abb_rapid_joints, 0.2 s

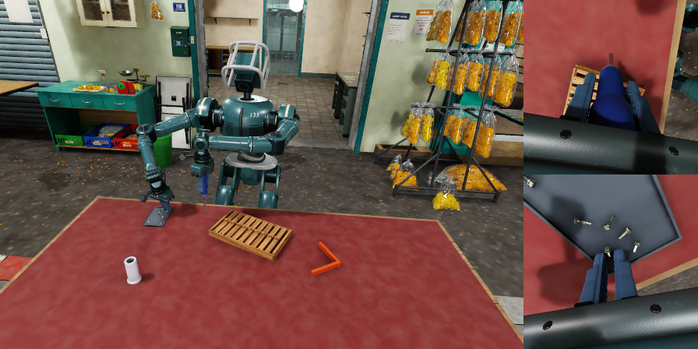R joints 71 52 -90 89 -90 83 51, 435 -285 779, -23 6 -97, -26 -97 0, 10. L joints 90 -1 -85 71 -91 94 -28, 471 -73 953, -1 -1 -100, -99 16 1, 36. Torso joints 360. Base. Camera 1544 399 1625, -87 -18 -47, -22 98 3
T_ROB_R: MoveAbsJ [70.7,51.9,-90.2,88.6,-90.4,82.8,50.9], vmax, fine, tool0;
T_ROB_R: g_MoveTo 10.0;
T_ROB_L: MoveAbsJ [90.4,-0.5,-85.4,71.3,-90.6,94.2,-27.5], vmax, fine, tool0;
T_ROB_L: g_MoveTo 35.6;
Set_torso [359.5];
Set_base [0.0,0.0,0.0];

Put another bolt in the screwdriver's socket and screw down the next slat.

T_ROB_R: MoveAbsJ [70.5,51.8,-90.3,88.6,-90.6,82.5,51.0], vmax, fine, tool0;
T_ROB_L: MoveAbsJ [90.5,-0.5,-85.3,71.4,-90.5,94.2,-27.5], vmax, fine, tool0;
T_ROB_L: g_MoveTo 0.0;
